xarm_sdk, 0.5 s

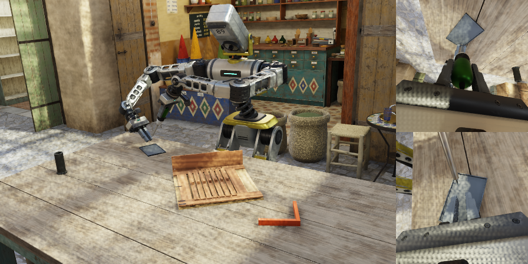R 392 -331 61, 0 70 -71, 100 -1 0, 16. L 392 -213 208, 0 -57 -82, 100 0 0, 35. Base. Camera 1705 1019 677, -75 -59 -30, -60 80 -6
right.set_servo_cartesian([392.4, -331.1, 61.3, -180.0, -44.6, 89.7])
right.set_gripper_position(124)
left.set_servo_cartesian([391.6, -213.5, 208.1, 179.8, 34.9, 89.9])
left.set_gripper_position(273)
base.move(0.0, 0.0, 0.0)

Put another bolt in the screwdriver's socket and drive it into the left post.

right.set_servo_cartesian([399.3, -316.9, 64.3, -179.9, -44.8, 89.6])
right.set_gripper_position(147)
left.set_servo_cartesian([405.4, -171.8, 277.6, 179.8, 31.3, 90.0])
left.set_gripper_position(198)
base.move(0.0, 0.1, 0.0)
